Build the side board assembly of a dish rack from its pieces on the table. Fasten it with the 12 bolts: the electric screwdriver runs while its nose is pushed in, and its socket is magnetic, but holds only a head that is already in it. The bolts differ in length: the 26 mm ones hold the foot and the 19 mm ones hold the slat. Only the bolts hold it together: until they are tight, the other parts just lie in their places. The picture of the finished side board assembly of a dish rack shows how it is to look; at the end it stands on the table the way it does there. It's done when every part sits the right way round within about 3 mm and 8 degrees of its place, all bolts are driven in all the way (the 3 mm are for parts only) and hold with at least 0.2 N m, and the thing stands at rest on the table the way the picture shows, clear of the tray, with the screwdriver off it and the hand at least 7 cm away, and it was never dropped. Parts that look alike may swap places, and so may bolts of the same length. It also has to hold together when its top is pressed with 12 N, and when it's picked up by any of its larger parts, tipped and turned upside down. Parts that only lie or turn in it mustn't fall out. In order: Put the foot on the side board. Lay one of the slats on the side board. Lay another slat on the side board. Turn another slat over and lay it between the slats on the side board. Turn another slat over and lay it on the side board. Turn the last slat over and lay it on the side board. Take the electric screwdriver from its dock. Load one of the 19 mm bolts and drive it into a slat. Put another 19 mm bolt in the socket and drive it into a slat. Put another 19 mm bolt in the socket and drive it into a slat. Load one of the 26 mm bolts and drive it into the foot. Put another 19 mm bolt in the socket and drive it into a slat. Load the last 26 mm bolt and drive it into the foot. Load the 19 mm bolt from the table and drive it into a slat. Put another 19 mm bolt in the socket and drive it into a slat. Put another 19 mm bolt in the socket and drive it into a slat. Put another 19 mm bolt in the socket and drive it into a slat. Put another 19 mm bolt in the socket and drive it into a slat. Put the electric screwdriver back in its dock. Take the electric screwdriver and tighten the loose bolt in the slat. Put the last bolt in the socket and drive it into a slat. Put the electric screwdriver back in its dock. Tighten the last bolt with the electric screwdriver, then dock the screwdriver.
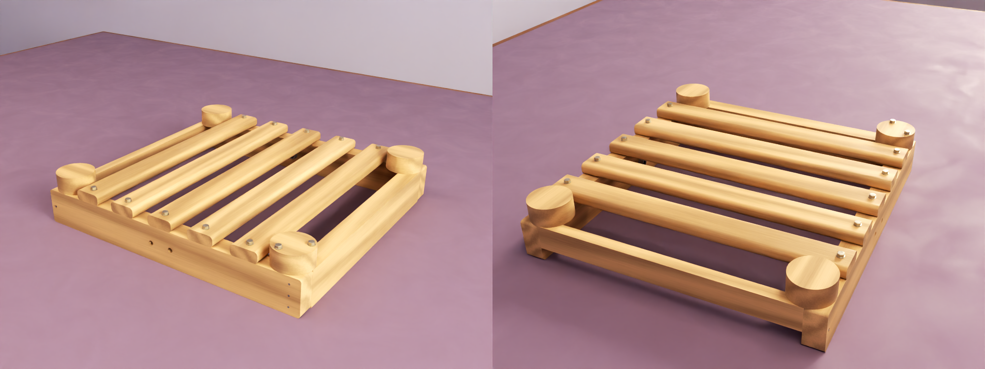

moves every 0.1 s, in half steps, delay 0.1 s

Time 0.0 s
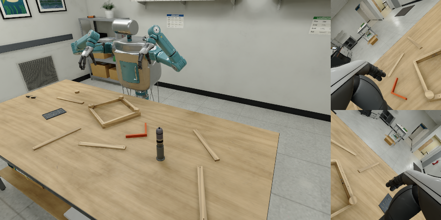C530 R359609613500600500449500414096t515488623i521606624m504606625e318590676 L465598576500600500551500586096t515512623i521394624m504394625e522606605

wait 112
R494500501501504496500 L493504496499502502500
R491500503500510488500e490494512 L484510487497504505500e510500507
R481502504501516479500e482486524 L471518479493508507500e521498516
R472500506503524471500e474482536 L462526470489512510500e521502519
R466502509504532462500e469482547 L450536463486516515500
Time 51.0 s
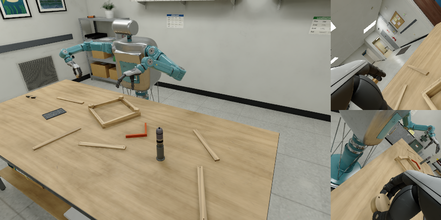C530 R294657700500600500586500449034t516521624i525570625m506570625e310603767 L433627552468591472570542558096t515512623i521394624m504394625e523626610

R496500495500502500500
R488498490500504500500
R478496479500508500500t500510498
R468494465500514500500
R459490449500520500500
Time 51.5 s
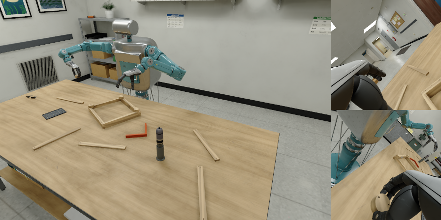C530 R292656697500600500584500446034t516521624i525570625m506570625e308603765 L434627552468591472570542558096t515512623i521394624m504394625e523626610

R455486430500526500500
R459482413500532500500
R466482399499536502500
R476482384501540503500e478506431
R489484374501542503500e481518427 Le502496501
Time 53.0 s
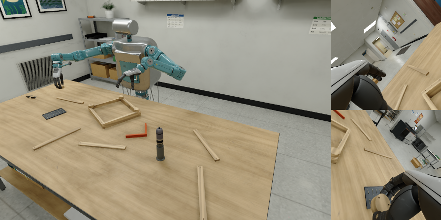C530 R296649613501600501498501400034t515521625i525570625m506570625e302615706 L433627551468591472570542558096t515512623i521394624m504394625e523625610

R566500417497534501500e546524415
R562502428499532502500
R557502439499528502500e547514432
R550500449499524502500
R542502458499520502500e539510451
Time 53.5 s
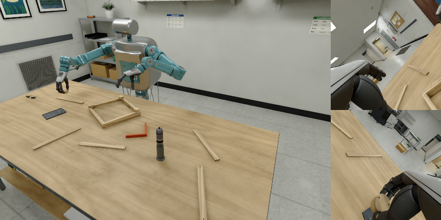C530 R313649592501600500468500405034t515521625i525570625m506570625e314620685 L434627552468591472570542558096t515512623i521394624m504394625e523625610

R534500467499516502500i498494499
R527502477500512500500
R517500485499508502500
R509500494
hold
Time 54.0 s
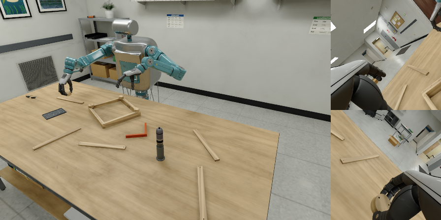C530 R321649584500600500455500410034t515521625i524570625m506570625e321621676 L434627551468591472570542558096t515512623i521394624m504394625e523625610

hold
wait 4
Ri500494499
hold
R500504500
R500512500501500498500
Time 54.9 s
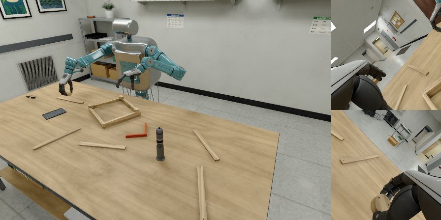C530 R321649584500600500455500411034t515521625i524570625m506570625e321621675 L433627552468591472570542558096t515512623i521394624m504394625e523625610

R501526498
R501542498
R501552498
R500552500
R499544502498500499500
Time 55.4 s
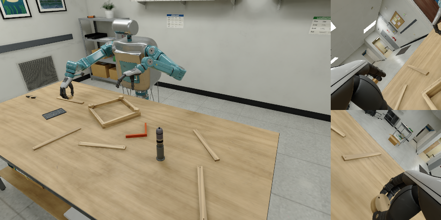C530 R322657584501600500455501411034t515521625i524570625m506570625e322625676 L434627552468591472570542558096t515512623i521394624m504394625e523625610

R499532502
R499518502
R500508500
hold
hold
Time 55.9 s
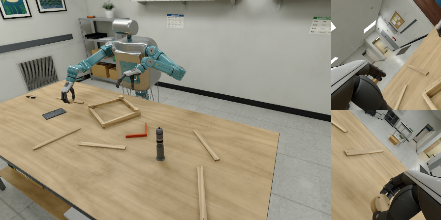C530 R321665584501600500455500411034t515521625i524570625m506570625e323629678 L433627552468591472570542558096t515512623i521394624m504394625e523625610

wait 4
B500501500
B501507503
R500500500 B503519509
B504533515
B505544520
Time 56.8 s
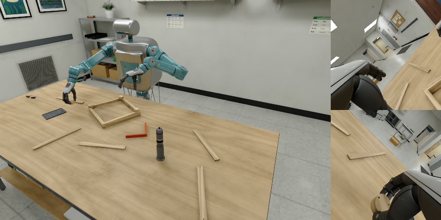C530 R328665578501600499457500410034t515521625i524570625m506570625e326629674 L440627548469591472569542559096t515512623i521394624m504394625e527625609

B506552523
B507558526
B507560527
B507557526
B506552523
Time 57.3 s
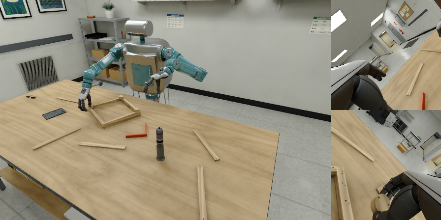C530 R367665550501600500466500406034t515521625i524570625m506570625e354629647 L482627531471591469563542565096t515512623i521394624m504394625e561625600

B505544520
B504534515
B503521510
B501508504
hold
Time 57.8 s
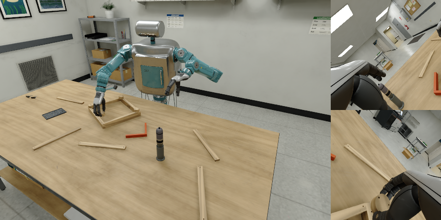C530 R393665535501600500472500404034t515521625i524570625m506570625e378629628 L509627522473591467559543569096t515512623i521394624m504394625e586625596

hold
hold
hold
hold
hold
Rt501511498
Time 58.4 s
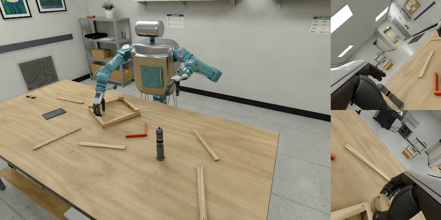C530 R392665535501600500472500404034t515521625i524570625m506570625e377629628 L508627523473591467559542569096t515512623i521394624m504394625e586625596

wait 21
R500504500
R503512499i498494499
R503522499
R504534501501498503500
R504536501
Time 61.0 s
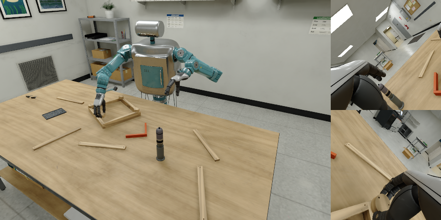C530 R393668535501600500472500404034t515521625i524571626m506570625e378630628 L508627523473591467559542569096t515512623i521394624m504394625e586625596

R504530501499500502500
R503518499
hold
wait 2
Ri500494499
hold
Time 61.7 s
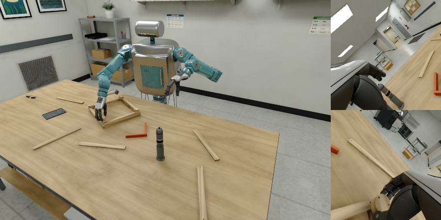C530 R393674535500600500472499404034t515521625i523571626m506570625e379633629 L508627523473591467559542569096t515512623i521394624m504394625e586625596

hold
hold
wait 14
R500502500
R501504498
R501508498
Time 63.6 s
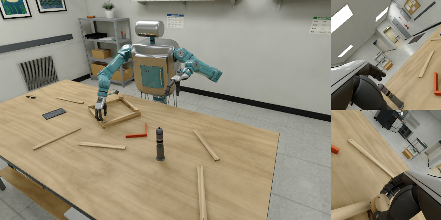C530 R393674535500600500472499404034t515521625i524570626m506570625e379633629 L508627523473591467559542569096t515512623i521394624m504394625e586625596

R503512499
R503512499
R501508498
R500506500
R499506502
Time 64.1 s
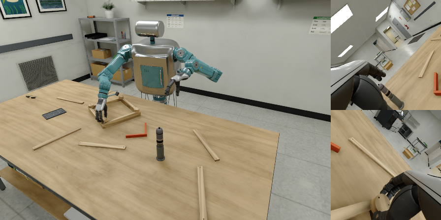C530 R394676535500600500472500404034t515521625i524570626m506570625e380634628 L508627523473591467559542569096t515512623i521394624m504394625e586625596

R497506501
R498506499
R500506500
hold
R500500500
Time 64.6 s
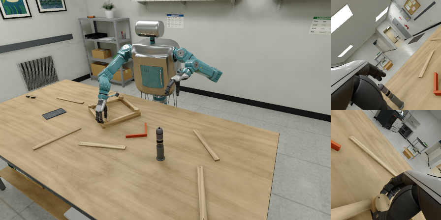C530 R394678535500600500472499404034t515521625i524570626m506570625e380635629 L508627523473591467559542569096t515512623i521394624m504394625e586625596

hold
hold
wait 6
Rm500497500
hold
Rm500496499
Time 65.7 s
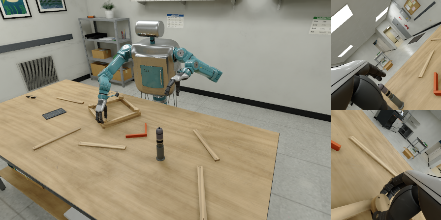C530 R394678535500600500472499404034t515521625i524571626m506571625e380635629 L508627523473591467559542569096t515512623i521394624m504394625e586625596

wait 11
Rt500509498i499495499m500497499
Rt500504500i499498500m500499500
Rt500499500i500501500m500501500
Rt500499500i500501500m500501500
Rt500498500i500502500m500502500
Rt500498500i500502500m500502500
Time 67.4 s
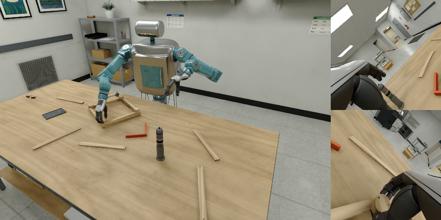C530 R394678535500600500472499404037t515520625i524572626m506572626e380634629 L508627523473591467559542569096t515512623i521394624m504394625e586625596

Rt500496500i500505500m500505500
Rt500496500i500506500m500506500
Rm500504500
Ri500502500
hold
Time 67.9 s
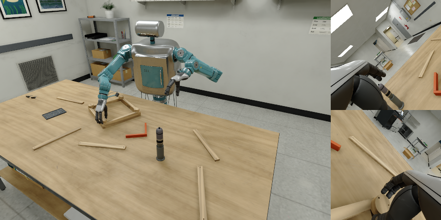C530 R394678535500600500472499404048t515515625i524579626m506578626e380635629 L508627523473591467559542569096t515512623i521394624m504394625e586625596

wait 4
R500494500
R500484500
R500472500
R500464500
R500462488
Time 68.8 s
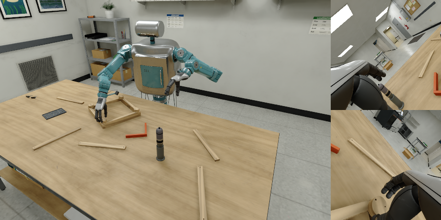C530 R394674535500600499472499404049t515515625i524579626m506578626e380633628 L508627523473591467559542569096t515512623i521394624m504394625e586625596

R501464472
R503470454
R503478447
R502484453
R499490466499500502500
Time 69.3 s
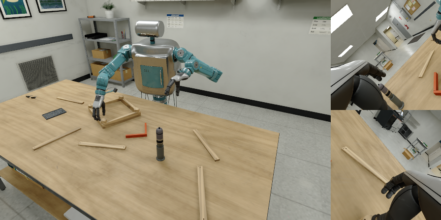C530 R394666525500600500472500404049t515515625i524579626m506578626e386626621 L508627523473591467559542569096t515512623i521394624m504394625e586625596

R498496482
hold
hold
hold
hold
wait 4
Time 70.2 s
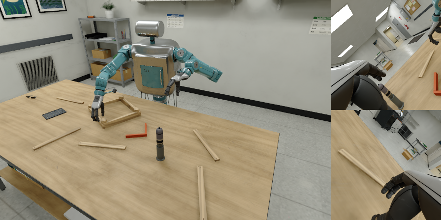C530 R394665522499600500472499404049t515515625i524579626m506578626e391622618 L508627523473591467559542569096t515512623i521394624m504394625e586625596

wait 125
Rt500497500i499504500m500496498
Rt500489501i496513501m499480487
Rt500480500i495521500m499471472
Rt500478498i494519498m500473459
Rt501484498i495513497m501485467
hold
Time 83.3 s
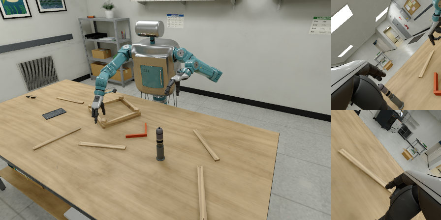C530 R394665522499600499472499404065t515493624i518601626m506545589e391622618 L508627523473591467559542569096t515512623i521394624m504394625e586625596

Rt500496499m500498493
Rm500500495
hold
hold
hold
hold
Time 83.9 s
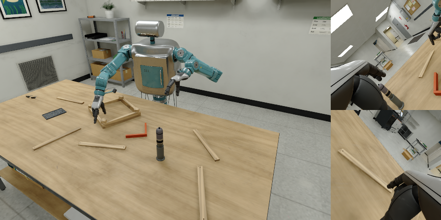C530 R394665522499600500472499404072t515487623i516605624m506543575e391622618 L508627523473591467559542569096t515512623i521394624m504394625e586625596

R496500502t500510501i499495501
R489500510499498502500t500516501i499490501
R474502521501496503500t500515499i499488501
R454502537501494503500t500512493i500491498
R439500549499494504500t500512486i500491491e432516546
R428500556500492507500t501510485i501489484
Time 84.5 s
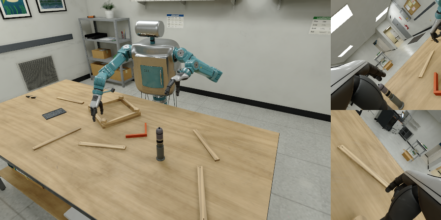C530 R388665526498600499475499403046t515506622i515590625m506543575e384625622 L508627523473591467559542569096t515512623i521394624m504394625e586625596

R424502558500492507500t500504491i501490484
R423504559500492507500t500503495i500497492
R422504561500490507500t499500500i499501501
R422506564502490508500t500504499i500499501m500500498
R424508565503492507500t501506499i501495499m500500497
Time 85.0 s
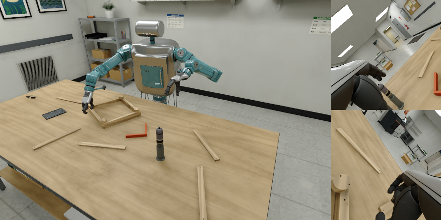C530 R368666542491600498482496402030t516516608i515579610m506543575e366629638 L508627523473591467559542569096t515512623i521394624m504394625e586625596

R424506565501492506500t501506498i501494498m500500497
R422506564500490507500t500498499i500501498m500500501e455490569
R422510561502490508500
R420512560502492508500
R421512563500492507500
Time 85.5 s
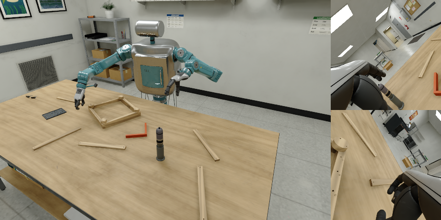C530 R347668559484599498491496400027t516518606i516577608m506543573e354628656 L508627523473591467559542569096t515512623i521394624m504394625e587625596

R421512566500492507500m500500501
R420516567502492508500
R420518564503492507500
R422518564503492507500
R423518562502492508500
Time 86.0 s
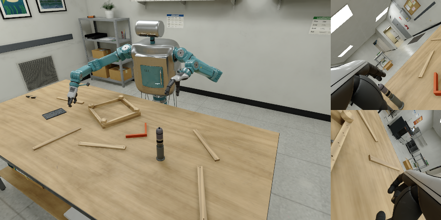C530 R326671576477597497499497400029t516517607i516578608m506543574e348625672 L508627523473591467559542569096t515512623i521394624m504394625e587625596

R425518561502492508500
R425520561502492508500
R423522562502490508500
R427522560502492508500
R434520553503494507500
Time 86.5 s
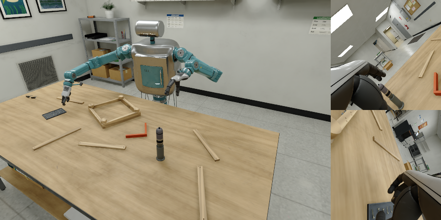C530 R306676593470595496507498400029t516517607i516578608m506543574e347622682 L508627523473591467559542569096t515512623i521394624m504394625e586625596

R448516543501494506500
R464512529
R479508517501498503500
R491504506
hold
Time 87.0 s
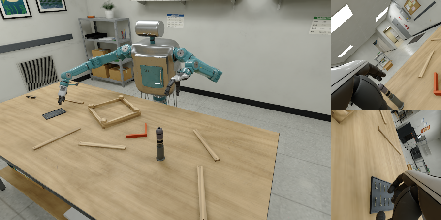C530 R293680603466594495512499401029t516517607i516578608m506543574e347623684 L508627523473591467559542569096t515512623i521394624m504394625e586625596

R500498500
hold
hold
hold
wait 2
B499498504
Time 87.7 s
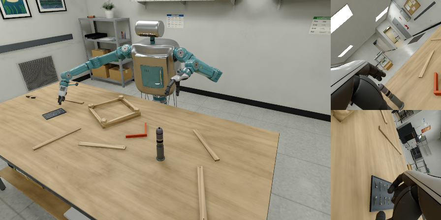C530 R293680603466594496512500401029t516517607i516578608m506543574e347623684 L508627523473591467559542569096t515512623i521394624m504394625e586625596

B497494514
B494489526
B491483537
B488478548
B487474557
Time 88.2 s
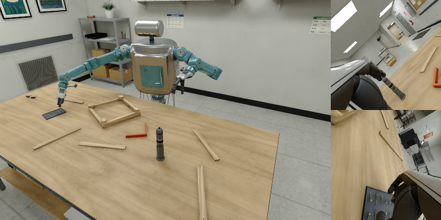C530 R297680590467594493521500402029t516517607i516578608m506543574e344623678 L519627531476591465552542574096t515512623i521394624m504394625e589625608

B486471564
B484468569
B483467573
B484466575
B484466574
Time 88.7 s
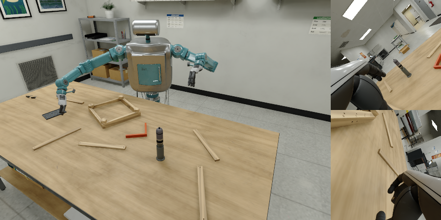C530 R314680558470594484546500411029t516517607i516578608m506543574e336623655 L544627559486590460531543585096t515512623i521394624m504394625e592625650

B484467571
B485470567
B487473561
B489476553
B490481543
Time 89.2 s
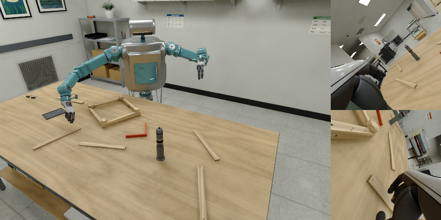C530 R338680531475594477567500426029t516517607i516578608m506543574e335623630 L560627591497590457508543590096t515512623i521394624m504394625e583625693

B492486532
B495491520
B498496508
hold
hold
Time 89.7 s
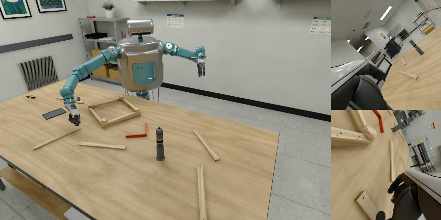C530 R348680524477594475573500432029t516517607i516578608m506543574e336623620 L564627603501591458500542591096t515512623i521394624m504394625e576625709

hold
hold
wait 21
R499500502t500501500i500499500
R498502506t500503499i500497499m500500499
R499504509t501506499i501494499m501500497
